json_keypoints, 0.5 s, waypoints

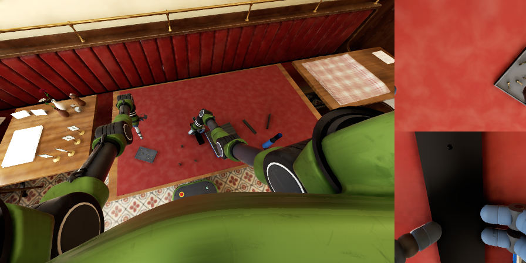R 552 -121 765, 1 -4 -100, 18 -98 4, 35, tips 0 -25 127, 12 26 130, -12 26 130. L 621 280 894, 0 0 -100, -100 0 0, 126, tips 0 75 145, 12 -74 147, -12 -74 147. Base. Camera 98 -14 1737, 43 -10 -90, -23 -97 0
{"right": {"points": [551.0, -116.8, 884.7, 547.3, -94.2, 763.7, 557.0, -148.0, 765.7], "thumb": [0.0, -25.4, 127.0], "index": [11.5, 26.4, 130.3], "middle": [-11.5, 26.4, 130.2]}, "left": {"points": [621.3, 280.2, 1014.4, 547.8, 279.6, 894.7, 693.9, 279.8, 894.1], "thumb": [0.0, 75.2, 145.4], "index": [11.5, -74.1, 146.5], "middle": [-11.5, -74.1, 146.5]}, "base": [0.0, 0.0, 0.000]}

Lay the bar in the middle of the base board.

{"right": {"points": [452.2, -107.5, 946.6, 449.1, -88.7, 826.5, 457.0, -128.1, 826.8], "thumb": [0.0, -6.8, 116.9], "index": [11.5, 10.5, 123.5], "middle": [-11.5, 10.5, 123.5]}, "left": {"points": [620.5, 280.2, 1014.8, 547.0, 279.6, 895.1, 693.1, 279.8, 894.5]}}
